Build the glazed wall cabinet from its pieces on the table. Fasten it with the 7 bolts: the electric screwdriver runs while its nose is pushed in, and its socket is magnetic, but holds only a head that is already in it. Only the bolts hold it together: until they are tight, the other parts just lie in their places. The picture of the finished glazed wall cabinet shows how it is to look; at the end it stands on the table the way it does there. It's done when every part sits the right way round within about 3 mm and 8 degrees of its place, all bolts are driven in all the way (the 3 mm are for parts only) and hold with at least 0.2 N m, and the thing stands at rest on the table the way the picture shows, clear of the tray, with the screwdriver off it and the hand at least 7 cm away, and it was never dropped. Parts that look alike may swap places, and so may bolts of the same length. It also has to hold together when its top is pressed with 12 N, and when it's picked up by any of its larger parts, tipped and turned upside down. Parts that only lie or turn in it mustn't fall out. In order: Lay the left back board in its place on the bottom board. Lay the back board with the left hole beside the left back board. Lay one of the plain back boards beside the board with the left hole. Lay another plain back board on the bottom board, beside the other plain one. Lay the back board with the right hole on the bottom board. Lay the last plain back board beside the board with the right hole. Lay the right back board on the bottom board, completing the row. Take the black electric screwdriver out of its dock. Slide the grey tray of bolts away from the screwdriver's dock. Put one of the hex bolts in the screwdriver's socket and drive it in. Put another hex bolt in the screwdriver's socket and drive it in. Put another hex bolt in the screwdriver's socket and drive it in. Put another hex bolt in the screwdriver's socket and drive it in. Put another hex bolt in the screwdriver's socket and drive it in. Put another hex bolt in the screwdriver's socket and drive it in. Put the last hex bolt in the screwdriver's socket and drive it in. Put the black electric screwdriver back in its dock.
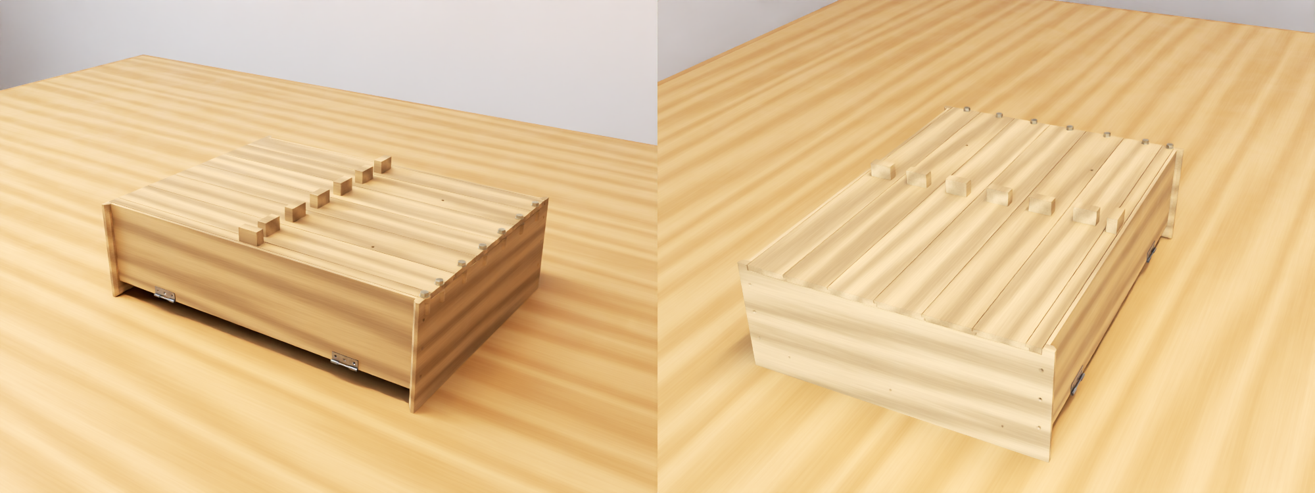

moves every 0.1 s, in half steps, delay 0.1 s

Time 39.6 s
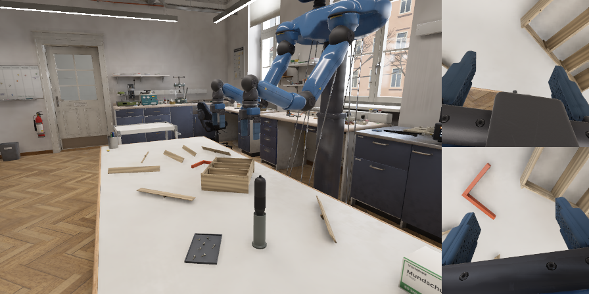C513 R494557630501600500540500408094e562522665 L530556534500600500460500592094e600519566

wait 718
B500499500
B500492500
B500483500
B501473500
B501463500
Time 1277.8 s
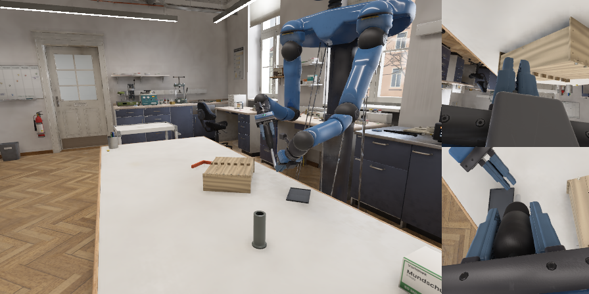C513 R555560558506571430404524515036e608543651 L562592529476570567404494472007e637532537

R457468510508502501500
R430470497514504501500
R411476488518504502500 L500500500
R405480485520504502500
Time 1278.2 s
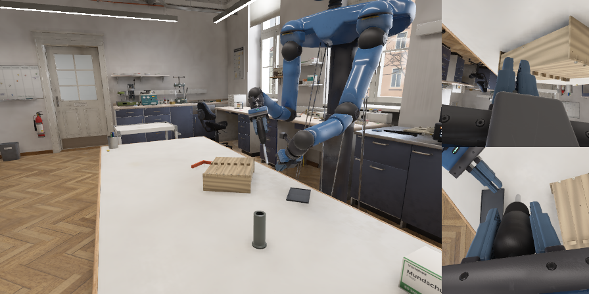C513 R542554558504578437404521520036e596543641 L562592529476570567404494472007e637532537

R407482485520504504500
R411482484520504504500
R413484486520506504500
R411486488520506504500
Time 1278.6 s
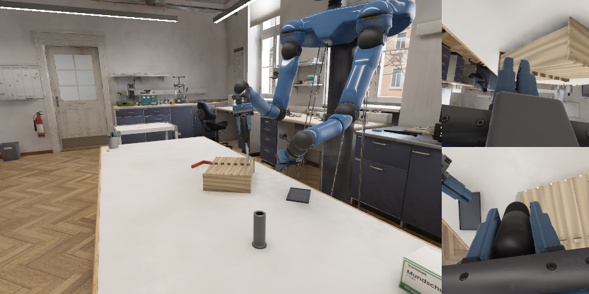C513 R521551554501587450405516526036e577537627 L562592529476570568404494472007e637532537

R409490487520504504500
R407494487520504504500
R407500485520504504500
R409504481520504504500
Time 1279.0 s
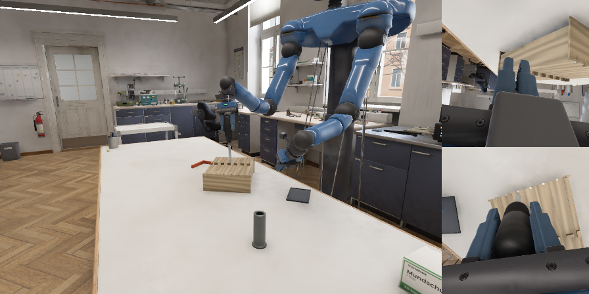C513 R501551551498593464405509530036e561527616 L562592529476570568404494472007e637532537

R409504481520506504500
R411504486520506504500
R425508489518504504500
R443514491512502503500
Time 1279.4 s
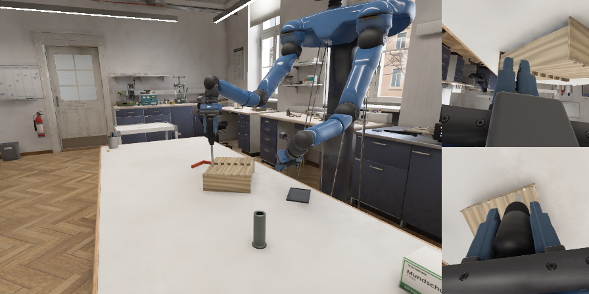C513 R482553548495598479406503535036e548513606 L562592529476570568404494472007e637532537

R468520495506502503500
R490524499502500502500
R502518500
hold
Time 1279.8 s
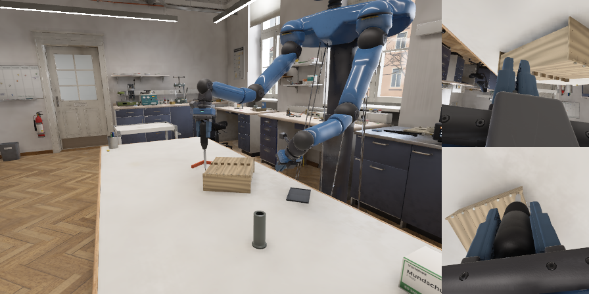C513 R477558547494598482406501535036e545509605 L562592529476570568404494472007e637532537

R502498500
hold
hold
hold
hold
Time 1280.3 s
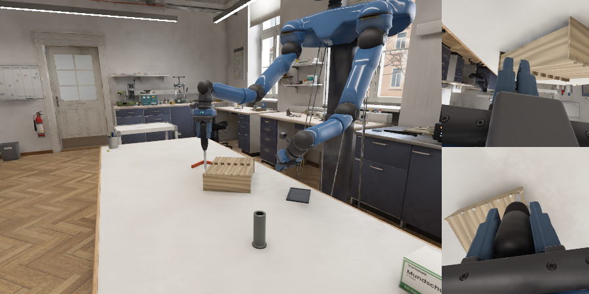C513 R477558547494598482406501535036e545509605 L562592529476570568404494472007e637532537

hold
hold
hold
hold
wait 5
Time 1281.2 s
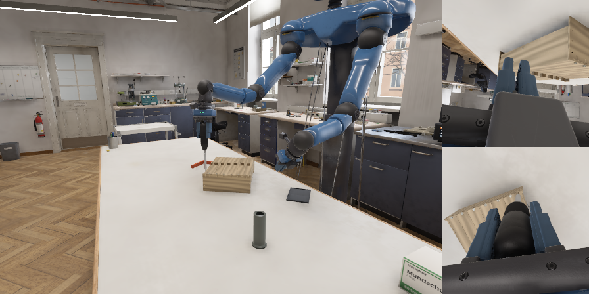C513 R477558547494598482406501535036e545509605 L562592529476570568404494472007e637532537

hold
hold
hold
hold
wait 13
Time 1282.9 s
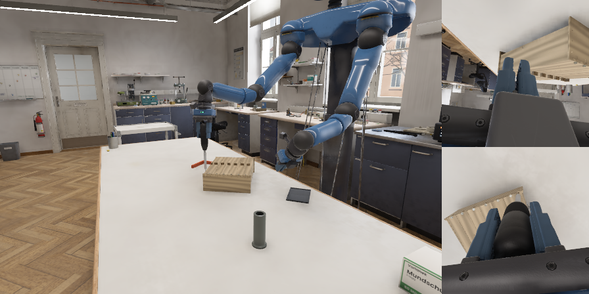C513 R477558547494598482406501535036e545509605 L562592529476570568404494472007e637532537

hold
hold
hold
hold
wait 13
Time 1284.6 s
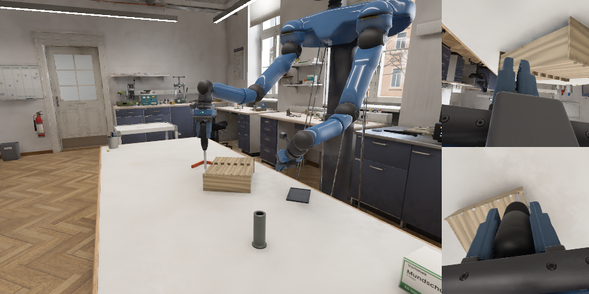C513 R477558547494598482406501535036e545509605 L562592529476570568404494472007e637532537

hold
hold
hold
hold
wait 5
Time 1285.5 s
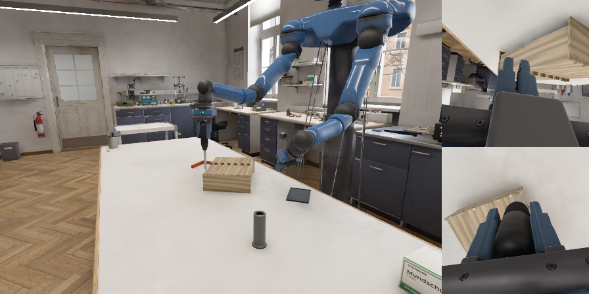C513 R477558547494598482406501535036e545509605 L562592529476570568404494472007e637532537

hold
hold
hold
hold
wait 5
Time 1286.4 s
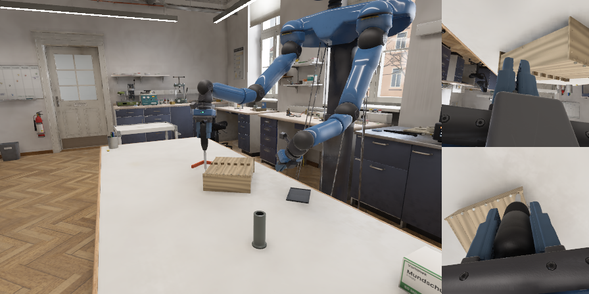C513 R477558547494598482406501535036e545509605 L562592529476570568404494472007e637532537

hold
hold
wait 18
R500498500
R500500498
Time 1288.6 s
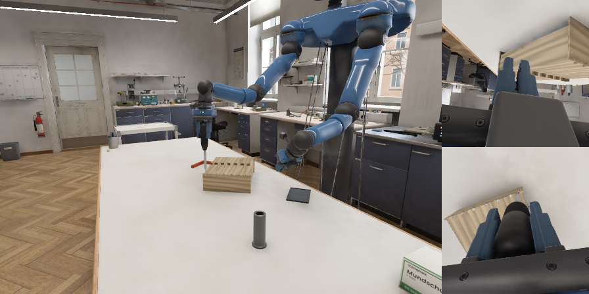C513 R477558547494598482406501535036e545509605 L562592529476570568404494472007e637532537

R498502498
R498502498
R498502500
R498502500
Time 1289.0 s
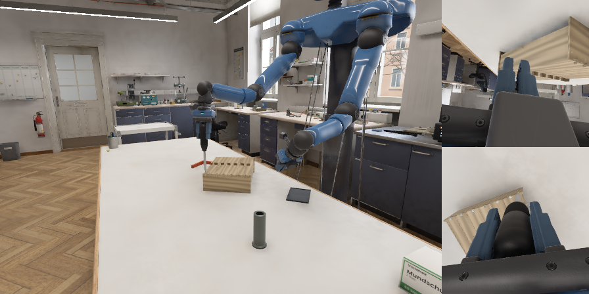C513 R477559546494598482406501535036e545509604 L562592529476570568404494472007e637532537

R500502502
R500502502
hold
R502500500
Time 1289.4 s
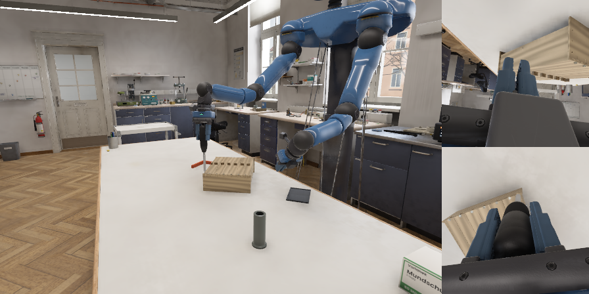C513 R476561546494598482406501535036e545508604 L562592529476570568404494472007e637532537

R502502500
hold
hold
hold
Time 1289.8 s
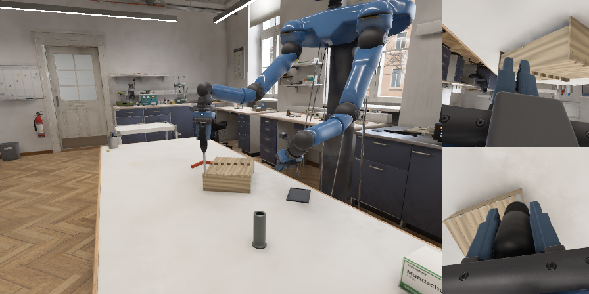C513 R476561546494598482406500535036e545508604 L562592529476570568404494472007e637532537

hold
hold
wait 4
R500498502
R498494502
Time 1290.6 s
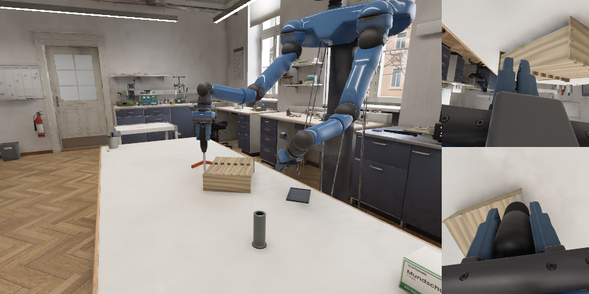C513 R476561547494598482406501535036e545509604 L562592529476570568404494472007e637532537

R500494500
R504494500
hold
R502496500
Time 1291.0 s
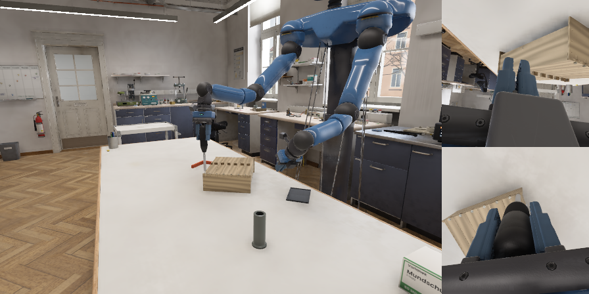C513 R477560547494598482406501535036e545509604 L562592529476570568404494472007e637532537

R500498500
R500500500
R500500500
R500502500
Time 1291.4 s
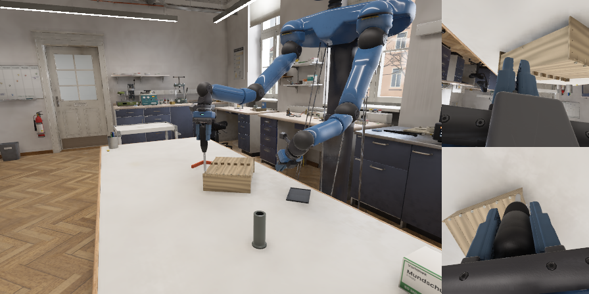C513 R477561547494598482406501535036e545509604 L562592529476570568404494472007e637532537

hold
hold
hold
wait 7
R500498502
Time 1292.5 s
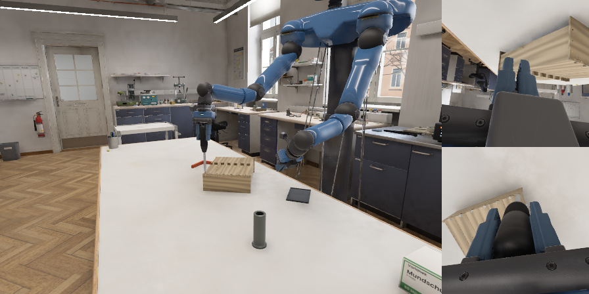C513 R477561547494598482406501535036e545509604 L562592529476570568404494472007e637532537

R500494502
R498494500
hold
R500494498
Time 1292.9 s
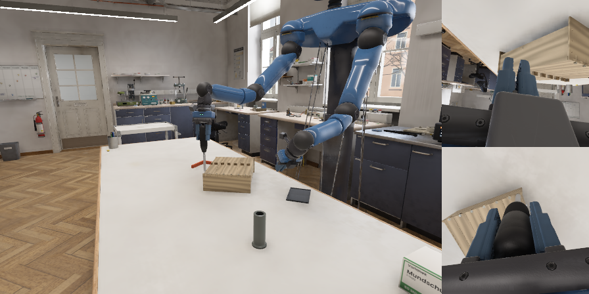C513 R476561547494598482406501535036e545509604 L562592529476570568404494472007e637532537

R502496500
R502498500
R502500500
R502502500
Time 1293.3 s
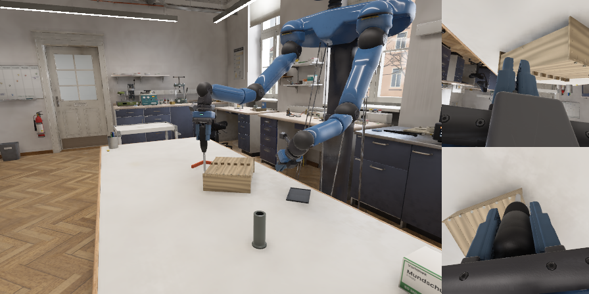C513 R476561546494598482406501535036e545509604 L562592529476570568404494472007e637532537

hold
hold
R500496502
hold
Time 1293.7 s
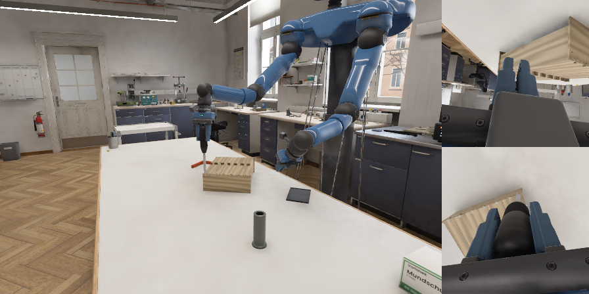C513 R476561546494598482406501535036e545509604 L562592529476570568404494472007e637532537

hold
hold
hold
hold
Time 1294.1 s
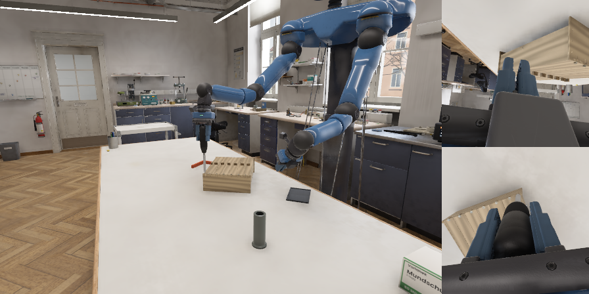C513 R476561547494598482406501535036e545509604 L562592529476570568404494472007e637532537

R502498500
hold
hold
hold
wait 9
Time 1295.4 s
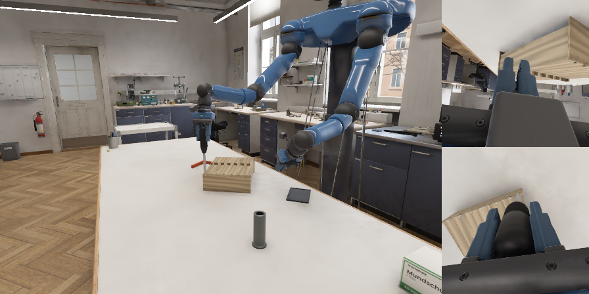C513 R476562546494598482406501535036e545509604 L562592529476570568404494472007e637532537

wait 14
R500496500
R500496498
hold
hold
R502498500
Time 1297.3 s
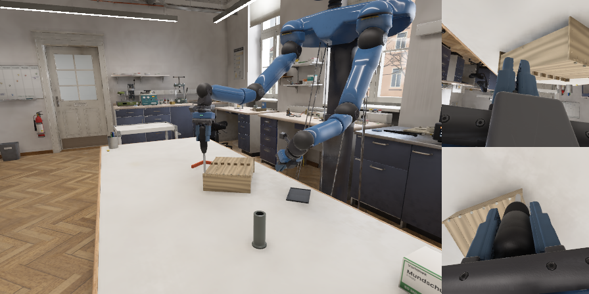C513 R476562546494598482406501535036e545508604 L562592529476570568404494472007e637532537

R502500502
hold
R500498500
R500498500
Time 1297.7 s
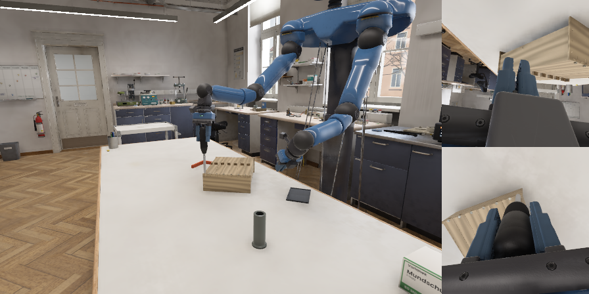C513 R476562546494598482406501535036e545508604 L562592529476570568404494472007e637532537

R502498500
R502498500
hold
hold
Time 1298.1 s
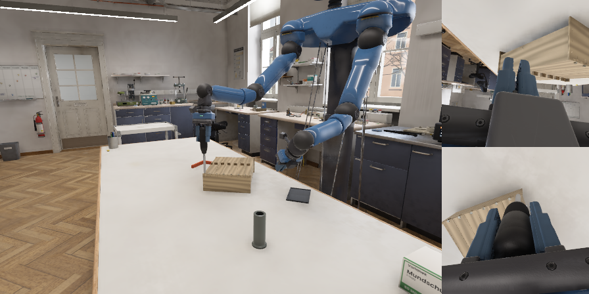C513 R476562546494598482406501535036e545508604 L562592529476570568404494472007e637532537

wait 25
R502498498
R504498500
hold
R502498504
R500498504
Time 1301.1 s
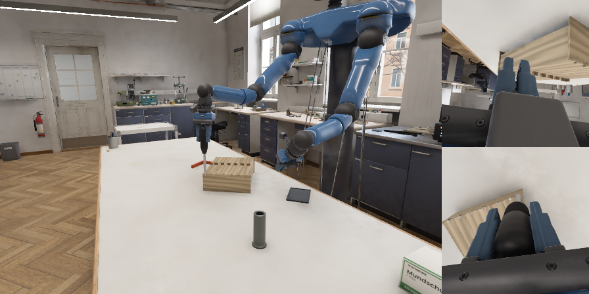C513 R477562546494598482406500535036e545509604 L562592529476570568404494472007e637532537

hold
R498496500
hold
R500496498
